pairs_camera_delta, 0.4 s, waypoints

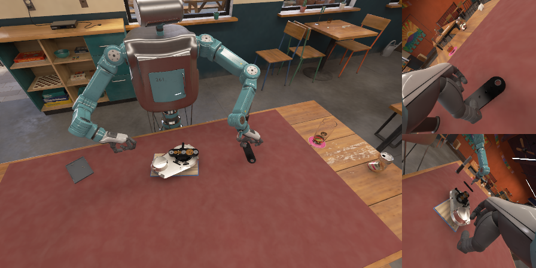R -352 82 892, 17 73 66, 98 -21 -2, 21, tips 17 22 106, 17 72 108, 7 43 74. L 278 72 1057, -1 71 71, -99 8 -10, 31, tips 16 -15 107, 16 -78 108, 6 -44 74. Base. Camera 850, 1 -70 -71

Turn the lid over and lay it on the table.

R: position x=+0 y=+0 z=+0 grip=+1 thumb thumb_x=+0 thumb_y=+0 thumb_z=+0 index index_x=+0 index_y=+1 index_z=+0 middle middle_x=+0 middle_y=+0 middle_z=+0 | L: position x=-1 y=+39 z=+37 rotation rx=+0.0 ry=+0.4 rz=-0.4 grip=-1 thumb thumb_x=+0 thumb_y=-1 thumb_z=+0 index index_x=+0 index_y=+0 index_z=+0 middle middle_x=+0 middle_y=+0 middle_z=+0 | base forward=+0 left=+0 turn_left=+0.0
